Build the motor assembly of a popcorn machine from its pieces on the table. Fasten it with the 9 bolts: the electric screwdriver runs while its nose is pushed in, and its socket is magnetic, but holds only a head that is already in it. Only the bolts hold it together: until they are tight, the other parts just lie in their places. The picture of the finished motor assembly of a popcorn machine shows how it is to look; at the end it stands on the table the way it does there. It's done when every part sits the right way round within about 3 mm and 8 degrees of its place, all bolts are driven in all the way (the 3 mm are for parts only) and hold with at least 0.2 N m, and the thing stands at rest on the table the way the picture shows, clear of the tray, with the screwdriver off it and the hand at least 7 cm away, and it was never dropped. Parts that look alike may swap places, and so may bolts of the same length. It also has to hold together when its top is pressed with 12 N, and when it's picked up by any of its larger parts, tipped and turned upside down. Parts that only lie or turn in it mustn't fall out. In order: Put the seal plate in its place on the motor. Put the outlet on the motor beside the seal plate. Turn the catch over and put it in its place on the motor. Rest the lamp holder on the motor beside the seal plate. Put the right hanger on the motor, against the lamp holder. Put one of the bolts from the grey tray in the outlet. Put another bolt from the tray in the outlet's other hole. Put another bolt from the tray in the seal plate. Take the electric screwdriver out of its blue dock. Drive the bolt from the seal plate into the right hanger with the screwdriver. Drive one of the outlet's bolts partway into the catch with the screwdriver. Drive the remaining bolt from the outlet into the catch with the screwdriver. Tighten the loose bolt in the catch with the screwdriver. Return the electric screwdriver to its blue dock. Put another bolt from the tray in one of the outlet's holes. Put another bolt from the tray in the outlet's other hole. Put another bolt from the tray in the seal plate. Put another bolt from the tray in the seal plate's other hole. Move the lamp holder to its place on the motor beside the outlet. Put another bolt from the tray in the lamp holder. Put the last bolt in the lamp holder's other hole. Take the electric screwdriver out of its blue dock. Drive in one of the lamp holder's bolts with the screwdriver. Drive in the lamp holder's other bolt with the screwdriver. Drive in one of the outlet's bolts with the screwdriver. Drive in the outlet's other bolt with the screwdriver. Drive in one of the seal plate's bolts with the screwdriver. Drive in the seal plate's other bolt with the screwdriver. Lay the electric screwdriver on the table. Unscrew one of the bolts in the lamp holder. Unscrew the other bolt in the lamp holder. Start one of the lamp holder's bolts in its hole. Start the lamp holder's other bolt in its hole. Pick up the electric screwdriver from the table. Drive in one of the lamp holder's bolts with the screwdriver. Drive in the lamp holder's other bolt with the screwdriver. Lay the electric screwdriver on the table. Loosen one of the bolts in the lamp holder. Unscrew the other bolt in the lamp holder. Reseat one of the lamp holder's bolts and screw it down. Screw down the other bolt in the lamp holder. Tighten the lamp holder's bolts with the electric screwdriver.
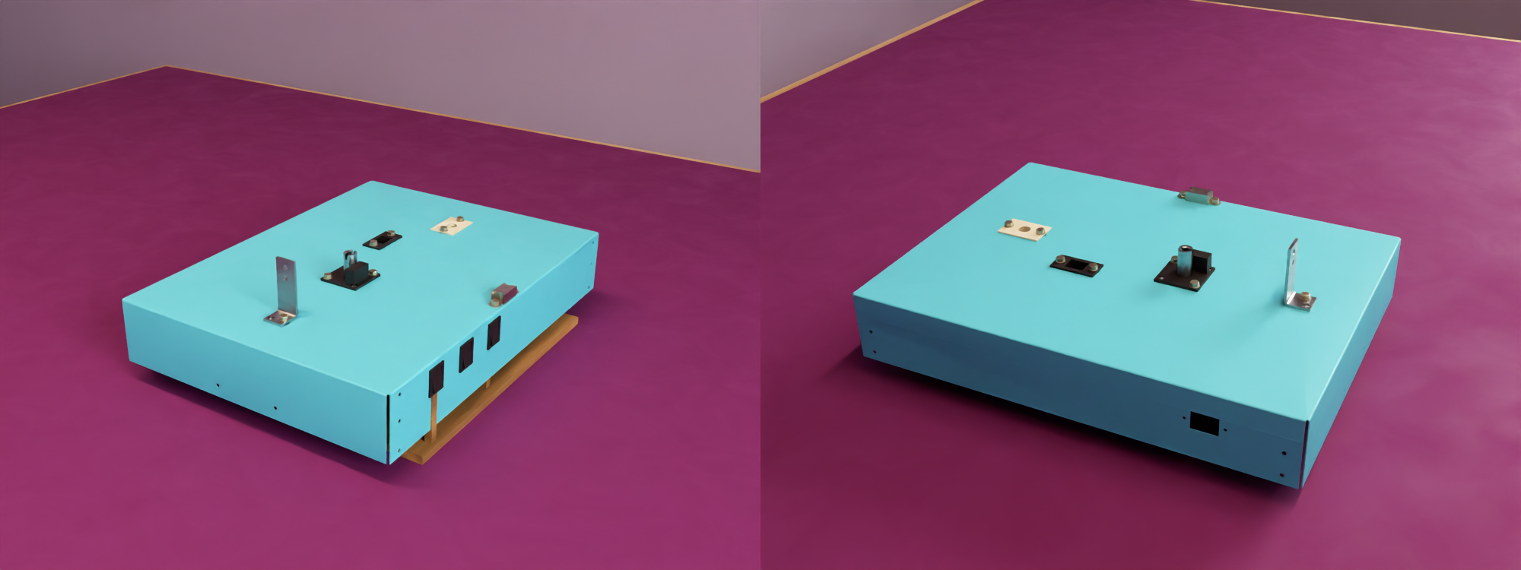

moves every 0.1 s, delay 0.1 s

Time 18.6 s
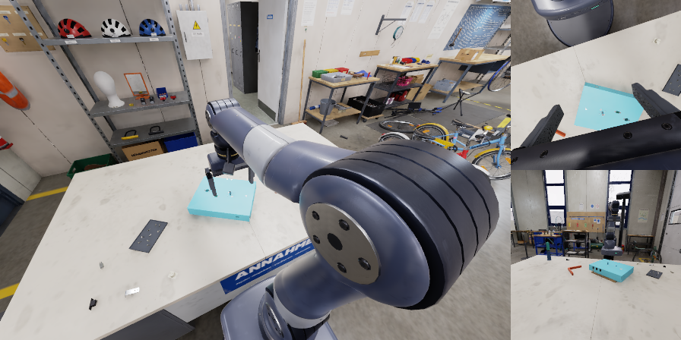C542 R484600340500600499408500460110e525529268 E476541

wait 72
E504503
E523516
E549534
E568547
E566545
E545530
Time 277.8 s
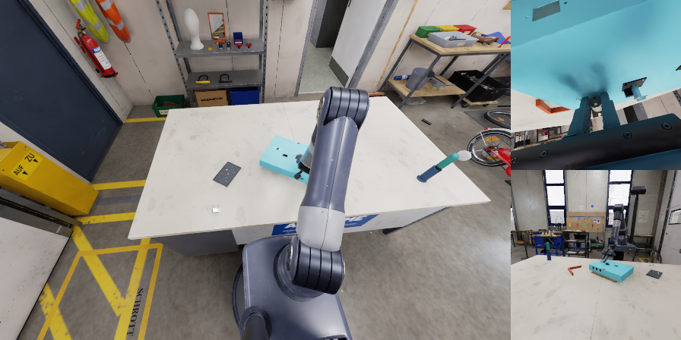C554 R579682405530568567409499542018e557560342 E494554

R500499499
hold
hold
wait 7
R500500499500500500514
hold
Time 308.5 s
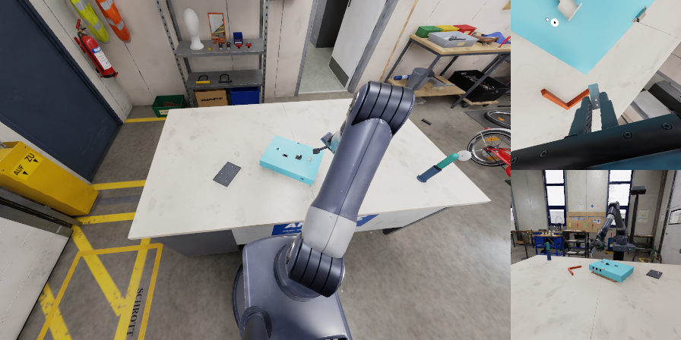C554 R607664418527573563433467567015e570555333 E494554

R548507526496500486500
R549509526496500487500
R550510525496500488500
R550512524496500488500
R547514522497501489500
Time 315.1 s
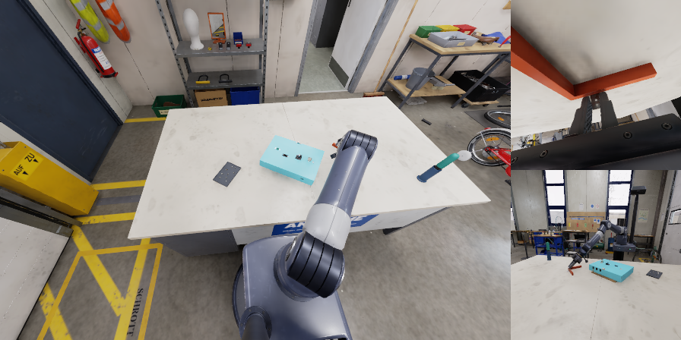C554 R646693438549570552428499569015e586599349 E494554

hold
hold
hold
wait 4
R499499499500500500514
R499499498500500500508
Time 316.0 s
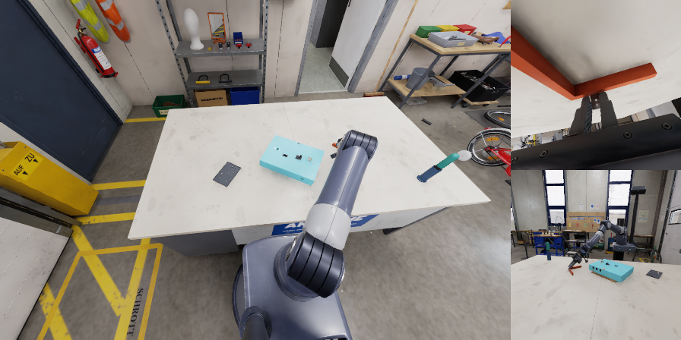C554 R646693437549570552428499570015e586598349 E494554

hold
hold
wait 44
R498494498
R494486495500500499500
R489481494499495497504
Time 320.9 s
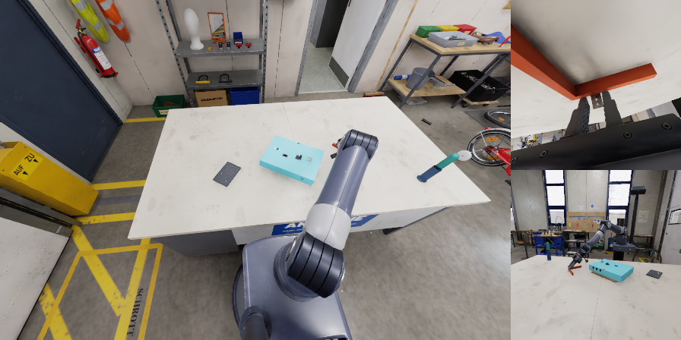C554 R646691437549570552428499570023e585595348 E494554

R486482496496485492500
R484485499494479488500
R483488500494477488500
R485491500495480490500
R491495500497487494500
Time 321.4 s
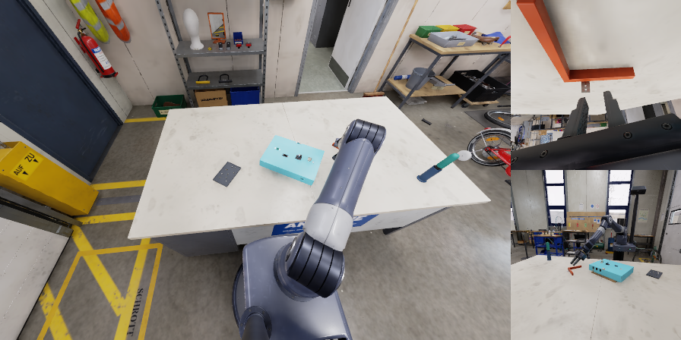C554 R638684436544567560413516546027e583586346 E494554

R495497500498492496504
R496497499498493497500
R495497499499493497500
R496497500499494497497
R496497500499494497500
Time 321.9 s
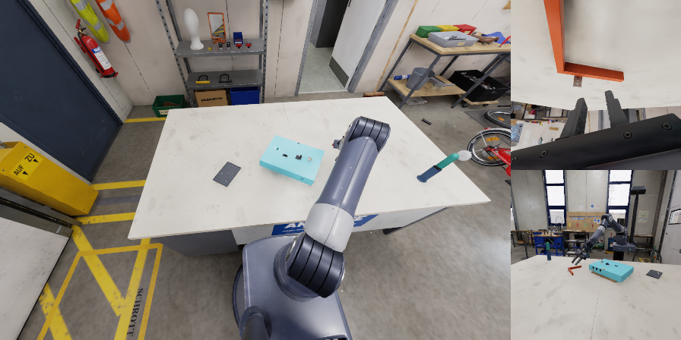C554 R635682436538565565408526529031e583583345 E494554

R495497499499494497500
R492497500497489496500
R488495501496481492503
R487494501495477490500
R486494500494476490500
